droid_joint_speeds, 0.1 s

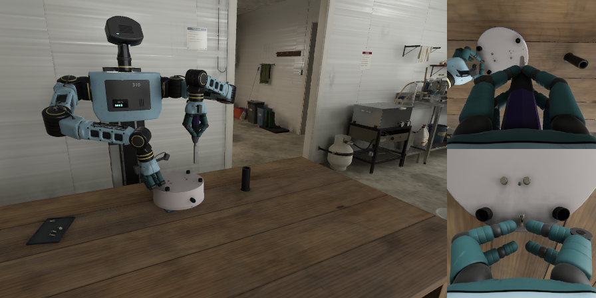R joints 70 14 -89 78 -102 73 -127, 472 29 846, -3 19 -98, 98 19 0, 11, tips 19 -14 109, 19 13 109, -19 13 109, -19 -13 109. L joints 80 55 -67 112 -88 106 147, 436 214 1049, -2 -3 -100, -1 100 -3, 1, tips 19 8 129, 19 -9 129, -19 -8 129, -19 9 129. Torso joints 718. Base. Camera 1443 -146 1320, -86 42 -30, 43 90 2

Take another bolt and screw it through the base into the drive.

[-0.03, -0.03, 0.00, -0.07, 0.03, 0.00, -0.04, 0.96, 0.000, -0.004, 0.010, 0.000, 0.011, 0.014, 0.000, 0.011, 0.014, 0.000, -0.011, 0.014, 0.00, 0.00, 0.00, 0.00, 0.00, 0.00, 0.00, 1.00, 0.000, 0.000, 0.000, 0.000, 0.000, 0.000, 0.000, 0.000, 0.000, 0.000, 0.000, 0.000, 0.000, 0.000, 0.000, 0.00]
